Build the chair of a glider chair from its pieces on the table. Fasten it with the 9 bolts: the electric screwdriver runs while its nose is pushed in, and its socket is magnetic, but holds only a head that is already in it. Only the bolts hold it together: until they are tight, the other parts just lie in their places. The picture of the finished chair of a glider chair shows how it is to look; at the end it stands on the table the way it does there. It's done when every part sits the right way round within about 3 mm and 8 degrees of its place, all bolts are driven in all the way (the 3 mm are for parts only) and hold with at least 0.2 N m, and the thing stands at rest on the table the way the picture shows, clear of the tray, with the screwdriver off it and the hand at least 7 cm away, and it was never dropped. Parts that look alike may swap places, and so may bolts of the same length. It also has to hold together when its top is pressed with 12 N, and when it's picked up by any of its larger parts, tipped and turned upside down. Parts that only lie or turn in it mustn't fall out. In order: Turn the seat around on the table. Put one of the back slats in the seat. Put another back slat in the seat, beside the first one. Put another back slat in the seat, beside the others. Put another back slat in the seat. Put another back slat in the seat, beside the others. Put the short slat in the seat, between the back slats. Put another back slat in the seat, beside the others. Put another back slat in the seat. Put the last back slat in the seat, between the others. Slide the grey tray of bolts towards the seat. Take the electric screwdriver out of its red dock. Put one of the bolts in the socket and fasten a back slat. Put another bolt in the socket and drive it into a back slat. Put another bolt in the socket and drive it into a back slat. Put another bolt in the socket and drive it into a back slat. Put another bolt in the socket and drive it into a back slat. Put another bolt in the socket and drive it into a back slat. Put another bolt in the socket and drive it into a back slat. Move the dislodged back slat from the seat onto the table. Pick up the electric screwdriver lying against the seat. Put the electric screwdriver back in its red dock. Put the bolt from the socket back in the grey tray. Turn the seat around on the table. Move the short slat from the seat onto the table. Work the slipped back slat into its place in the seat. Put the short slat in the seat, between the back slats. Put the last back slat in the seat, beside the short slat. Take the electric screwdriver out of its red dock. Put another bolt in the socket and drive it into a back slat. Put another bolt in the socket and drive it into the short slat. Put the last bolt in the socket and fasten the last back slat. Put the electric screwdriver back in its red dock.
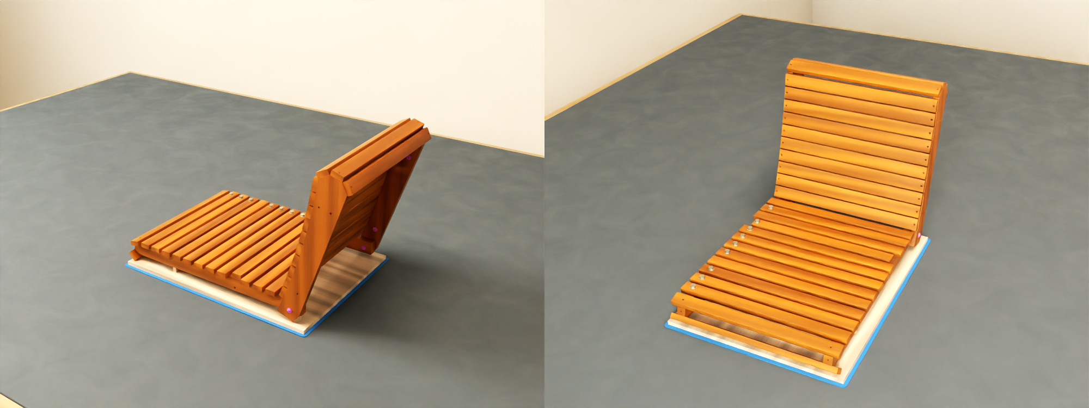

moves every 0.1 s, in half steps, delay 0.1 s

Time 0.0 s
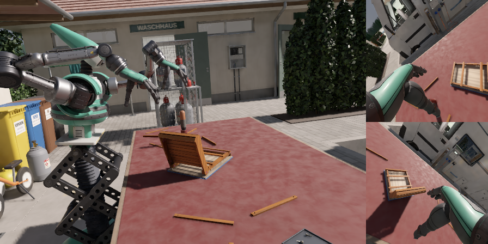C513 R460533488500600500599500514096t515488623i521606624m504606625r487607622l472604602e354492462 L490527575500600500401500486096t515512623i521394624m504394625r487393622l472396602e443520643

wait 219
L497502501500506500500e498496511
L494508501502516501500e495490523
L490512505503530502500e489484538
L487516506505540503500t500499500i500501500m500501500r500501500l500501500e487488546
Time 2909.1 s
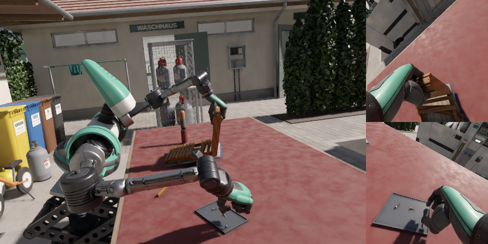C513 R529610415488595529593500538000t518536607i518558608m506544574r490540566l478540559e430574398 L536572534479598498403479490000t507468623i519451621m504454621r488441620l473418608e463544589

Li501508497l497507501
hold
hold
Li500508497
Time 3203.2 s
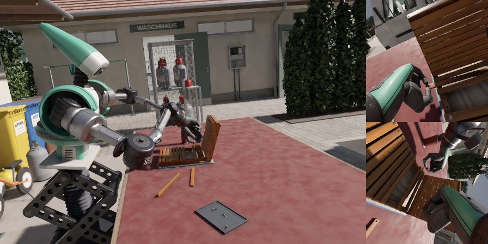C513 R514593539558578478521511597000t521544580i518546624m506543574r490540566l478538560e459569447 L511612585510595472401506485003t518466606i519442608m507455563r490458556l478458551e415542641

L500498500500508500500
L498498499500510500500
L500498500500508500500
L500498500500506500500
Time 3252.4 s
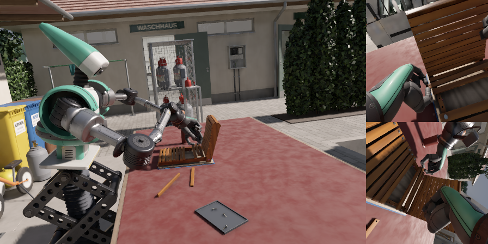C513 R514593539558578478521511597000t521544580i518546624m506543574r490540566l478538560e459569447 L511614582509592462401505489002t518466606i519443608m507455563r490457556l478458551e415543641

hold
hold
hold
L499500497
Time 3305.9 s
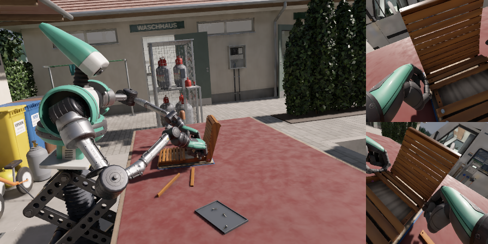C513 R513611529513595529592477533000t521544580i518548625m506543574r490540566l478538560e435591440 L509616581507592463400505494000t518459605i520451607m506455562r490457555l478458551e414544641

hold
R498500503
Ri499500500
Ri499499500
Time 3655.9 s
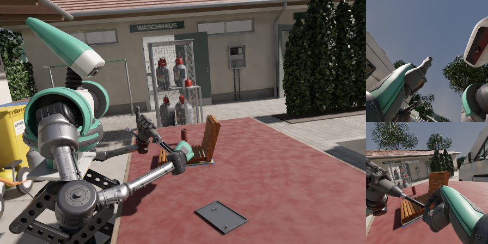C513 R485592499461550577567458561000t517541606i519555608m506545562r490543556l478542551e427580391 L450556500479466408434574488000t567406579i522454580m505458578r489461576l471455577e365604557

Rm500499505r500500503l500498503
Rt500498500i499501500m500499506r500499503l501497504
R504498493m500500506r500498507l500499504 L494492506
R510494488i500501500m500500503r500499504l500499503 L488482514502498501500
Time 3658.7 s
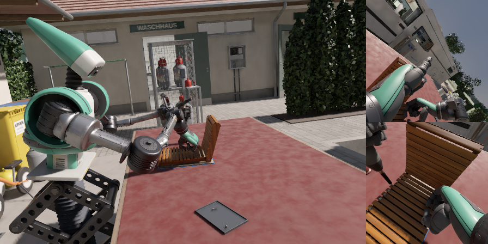C513 R498604540468589532594527520001t517536606i519558608m507544574r490541565l479539560e465569438 L499560562513494401401506487000t567405579i522454579m505458578r489461576l471455577e386578608

hold
L498498499502500501500
hold
hold
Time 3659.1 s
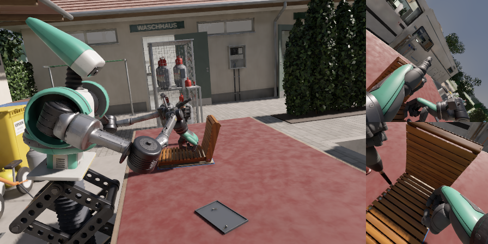C513 R498604540468589532594526520001t517536606i519558608m507544574r490541565l479539560e465569438 L499560561513495401401506487000t567405579i522454579m505458578r489461576l471455577e386578609

L500498500
hold
hold
hold
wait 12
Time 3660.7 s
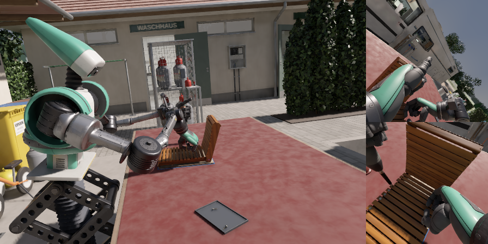C513 R498604540468589532594526520001t517536606i519558608m507544574r490541565l479539560e465569438 L499560561513495401401506487000t567405579i522454579m505458578r489461576l471455577e386578609

hold
hold
hold
hold
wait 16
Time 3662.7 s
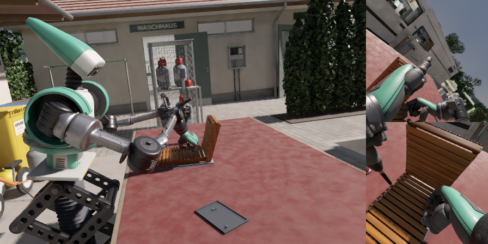C513 R498604540468589532594526520001t517536606i519558608m507544574r490541565l479539560e465569438 L499560561513495401401506487000t567405579i522454579m505458578r489461576l471455577e386578609

hold
hold
hold
hold
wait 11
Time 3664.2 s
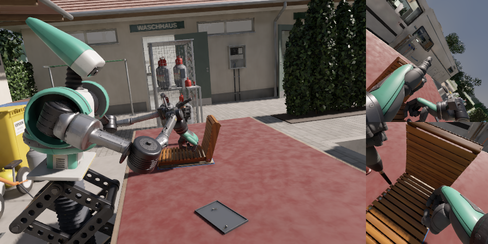C513 R498604540468589532594526520001t517536606i519558608m507544574r490541565l479539560e465569438 L499560561513495401401506487000t567405579i522454579m505458578r489461576l471455577e386578609

hold
hold
hold
hold
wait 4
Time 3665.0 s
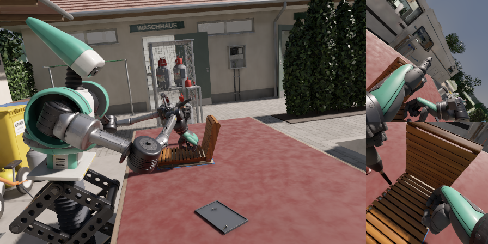C513 R498604540468589532594526520001t517536606i519558608m507544574r490541565l479539560e465569438 L499560561513495401401506487000t567405579i522454579m505458578r489461576l471455577e386578609

hold
hold
hold
hold
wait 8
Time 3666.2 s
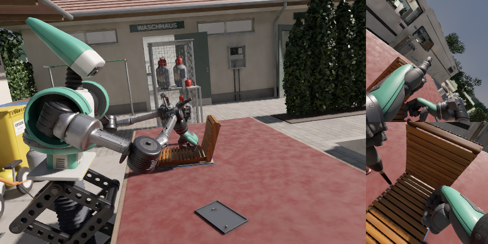C513 R498604540468589532594526520001t517536606i519558608m507544574r490541565l479539560e465569438 L499560561513495401401506487000t567405579i522454579m505458578r489461576l471455577e386578609

hold
hold
hold
hold
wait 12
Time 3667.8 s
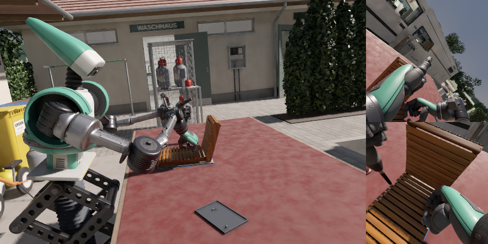C513 R498604540468589532594526520001t517536606i519558608m507544574r490541565l479539560e465569438 L499560561513495401401506487000t567405579i522454579m505458578r489461576l471455577e386578609

hold
L498500499
L498504496503500499500
L497506493504500501500
L499506494
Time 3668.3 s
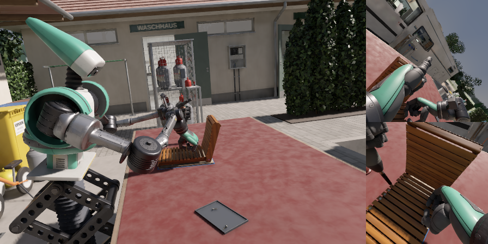C513 R498604540468589532594526520001t517536606i519558608m507544574r490541565l479539560e465569438 L499560561513495401401506487000t567405579i522454579m505458578r489461576l471455577e386578608

L499504497
L498504499
L498504499
L500504500
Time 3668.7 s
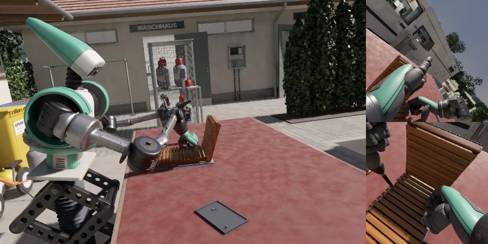C513 R498604540468589532594526520001t517536606i519558608m507544574r490541565l479539560e465569438 L499562561513496401401506487000t567405579i522454579m505458578r489461576l471455577e385578608

L500504500
L500504500
hold
L500502500
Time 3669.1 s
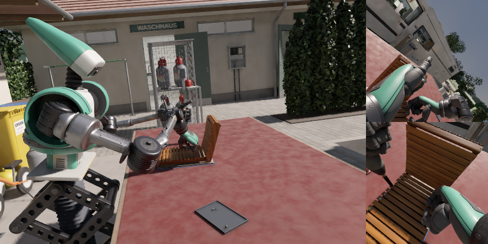C513 R498604540468589532594526520001t517536606i519558608m507544574r490541565l479539560e465569438 L499563561513496401401506487000t567405579i522454579m505458578r489461576l471455577e385579608

hold
hold
hold
hold
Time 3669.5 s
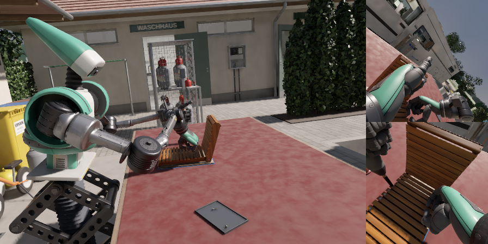C513 R498604540468589532594526520001t517536606i519558608m507544574r490541565l479539560e465569438 L499563561513496401401506487000t567405579i522454579m505458578r489461576l471455577e386579608

hold
hold
hold
hold
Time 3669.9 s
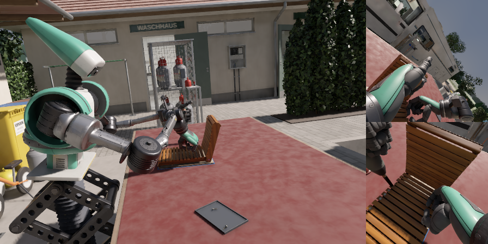C513 R498604540468589532594526520001t517536606i519558608m507544574r490541565l479539560e465569438 L499563561513496401401506487000t567405579i522454579m505458578r489461576l471455577e386579608

hold
hold
hold
hold
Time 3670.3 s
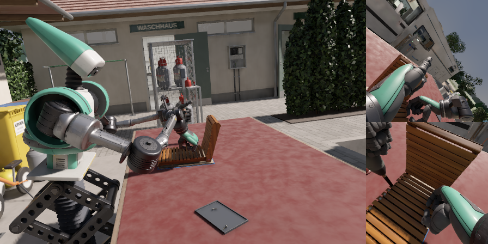C513 R498604540468589532594526520001t517536606i519558608m507544574r490541565l479539560e465569438 L499563561513496401401506487000t567405579i522454579m505458578r489461576l471455577e386579608

hold
hold
hold
hold
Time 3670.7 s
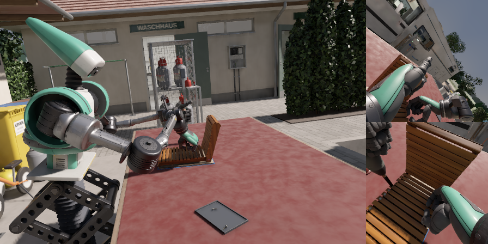C513 R498604540468589532594526520001t517536606i519558608m507544574r490541565l479539560e465569438 L499563561513496401401506487000t567405579i522454579m505458578r489461576l471455577e386579608

hold
hold
hold
hold
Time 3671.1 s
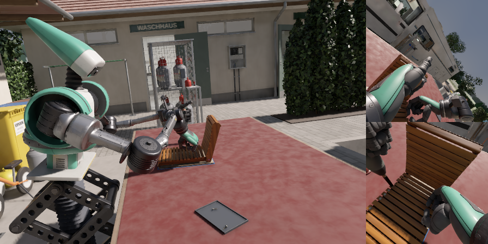C513 R498604540468589532594526520001t517536606i519558608m507544574r490541565l479539560e465569438 L499563561513496401401506487000t567405579i522454579m505458578r489461576l471455577e386579608

hold
hold
L498498499
hold
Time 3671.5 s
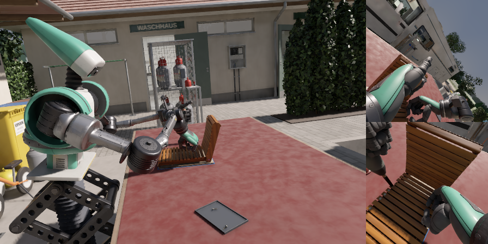C513 R498604540468589532594526520001t517536606i519558608m507544574r490541565l479539560e465569438 L499563561513496401401506487000t567405579i522454579m505458578r489461576l471455577e386579608

hold
L498498499
L498500499
L498502499
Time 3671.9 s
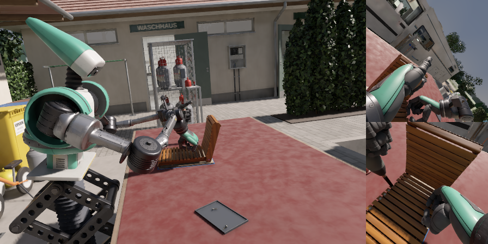C513 R498604540468589532594526520001t517536606i519558608m507544574r490541565l479539560e465569438 L499563561513496401401506487000t567405579i522454579m505458578r489461576l471455577e385579608

hold
L500502500
L500502500
L498504499
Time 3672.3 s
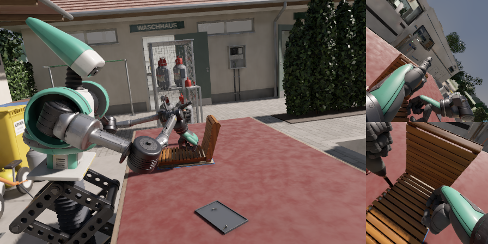C513 R498604540468589532594526520001t517536606i519558608m507544574r490541565l479539560e465569438 L499564561513496401401506487000t567405579i522454579m505458578r489461576l471455577e385579607

L498502499
hold
hold
hold
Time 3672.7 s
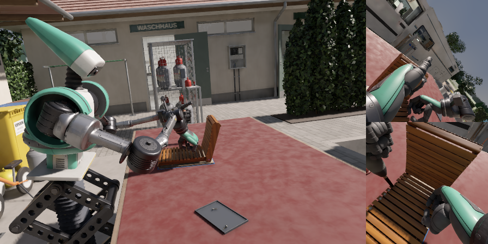C513 R497604540468589532594526520001t517536606i519558608m507544574r490541565l479539560e465569438 L499564561513496401401506487000t567405579i522454579m505458578r489461576l471455577e385580607

Lm500500495
hold
hold
hold
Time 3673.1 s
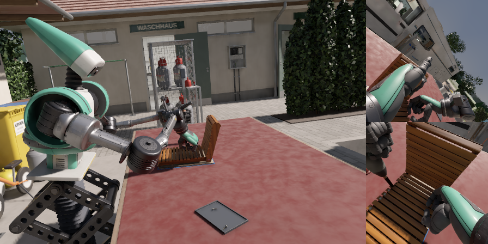C513 R498604540468589532594526520001t517536606i519558608m507544574r490541565l479539560e465569438 L499565560513497401401506487000t567405579i522454579m505459577r489461576l471455577e385580607

hold
hold
hold
hold
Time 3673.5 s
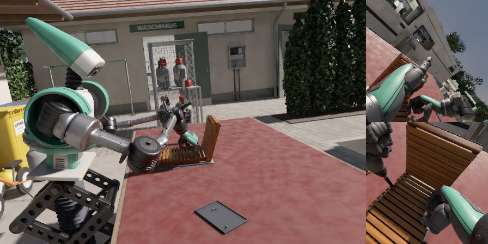C513 R497604540468589532594526520001t517536606i519558608m507544574r490541565l479539560e465569438 L499565560513497401401506487000t567405579i522454579m505459577r489461576l471455577e385580607

hold
hold
hold
hold
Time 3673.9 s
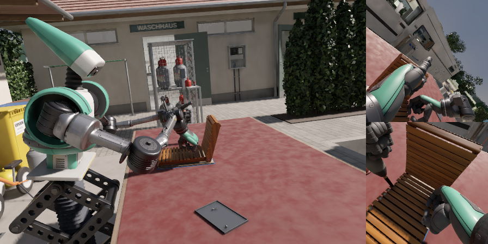C513 R497604540468589532594526520001t517536606i519558608m507544574r490541565l479539560e465569438 L499565560513497401401506487000t567405579i522454579m505459577r489461576l471455577e385580607

hold
hold
hold
hold
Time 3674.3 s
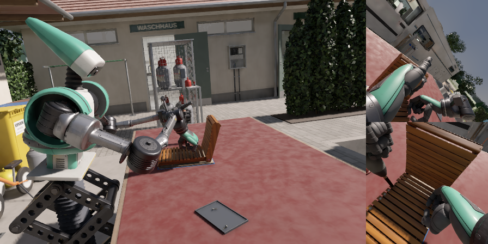C513 R497604540468589532594526520001t517536606i519558608m507544574r490541565l479539560e465569438 L499565560513497401401506487000t567405579i522454579m505459577r489461576l471455577e385580607

hold
hold
hold
hold
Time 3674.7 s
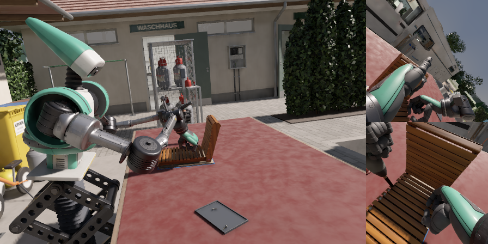C513 R497604540468589532594526520001t517536606i519558608m507544574r490541565l479539560e465569438 L499565560513497401401506487000t567405579i522454579m505459577r489461576l471455577e385580607

hold
hold
hold
hold
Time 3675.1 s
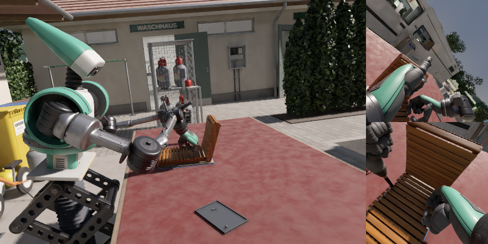C513 R497604540468589532594526520001t517536606i519558608m507544574r490541565l479539560e465569438 L499565560513497401401506487000t567405579i522454579m505459577r489461576l471455577e385580607

hold
hold
hold
hold
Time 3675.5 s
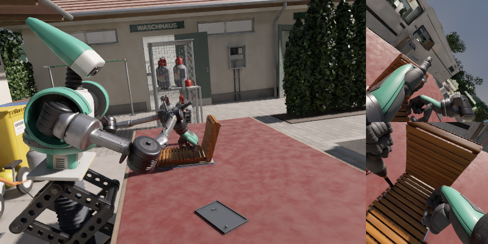C513 R498604540468589532594526520001t517536606i519558608m507544574r490541565l479539560e465569438 L499565560513497401401506487000t567405579i522454579m505459577r489461576l471455577e385580607

hold
hold
hold
hold
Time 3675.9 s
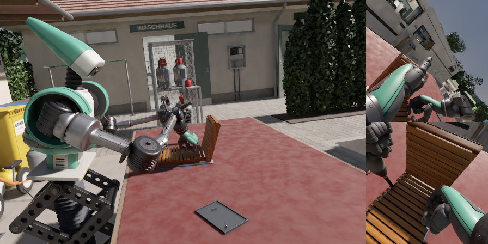C513 R497604540468589532594526520001t517536606i519558608m507544574r490541565l479539560e465569438 L499565560513497401401506487000t567405579i522454579m505459577r489461576l471455577e385580607

hold
hold
hold
hold
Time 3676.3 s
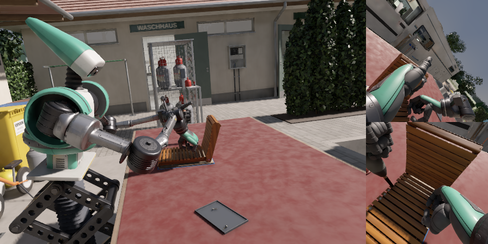C513 R497604540468589532594526520001t517536606i519558608m507544574r490541565l479539560e465569438 L499565560513497401401506487000t567405579i522454579m505459577r489461576l471455577e385580607

hold
hold
hold
hold
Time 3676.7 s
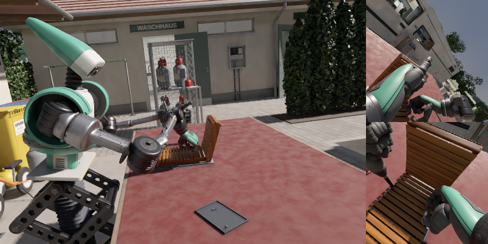C513 R497604540468589532594526520001t517536606i519558608m507544574r490541565l479539560e465569438 L499565560513497401401506487000t567405579i522454579m505459577r489461576l471455577e385580607

hold
hold
hold
hold
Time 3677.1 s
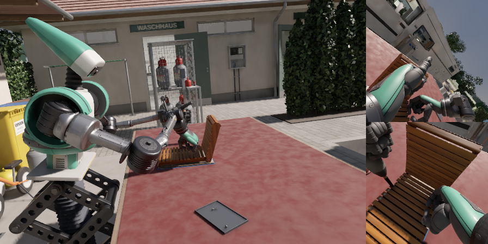C513 R497604540468589532594526520001t517536606i519558608m507544574r490541565l479539560e465569438 L499565560513497401401506487000t567405579i522454579m505459577r489461576l471455577e385580607

hold
hold
hold
hold
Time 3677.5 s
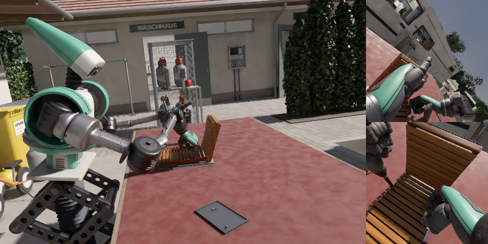C513 R497604540468589532594526520001t517536606i519558608m507544574r490541565l479539560e465569438 L499565560513497401401506487000t567405579i522454579m505459577r489461576l471455577e385580607

hold
hold
hold
hold
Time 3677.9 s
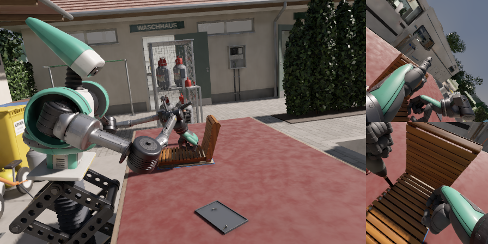C513 R497604540468589532594526520001t517536606i519558608m507544574r490541565l479539560e465569438 L499565560513497401401506487000t567405579i522454579m505459577r489461576l471455577e385580607

hold
hold
hold
hold
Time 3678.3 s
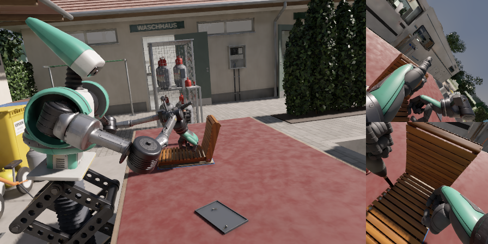C513 R497604540468589532594526520001t517536606i519558608m507544574r490541565l479539560e465569438 L499565560513497401401506487000t567405579i522454579m505459577r489461576l471455577e385580607

hold
hold
hold
hold
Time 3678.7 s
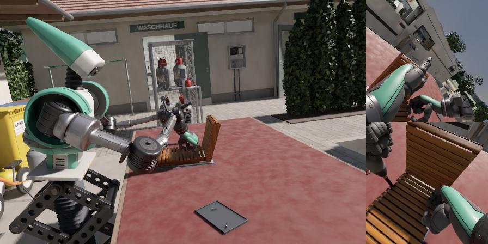C513 R498604540468589532594526520001t517536606i519558608m507544574r490541565l479539560e465569438 L499565560513497401401506487000t567405579i522454579m505459577r489461576l471455577e385580607

hold
hold
hold
hold
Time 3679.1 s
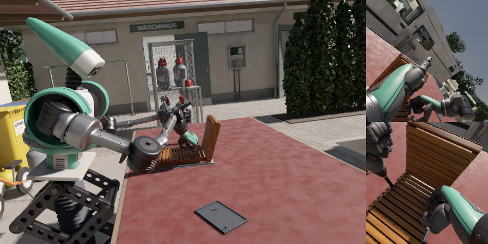C513 R497604540468589532594526520001t517536606i519558608m507544574r490541565l479539560e465569438 L499565560513497401401506487000t567405579i522454579m505459577r489461576l471455577e385580607

hold
hold
hold
hold
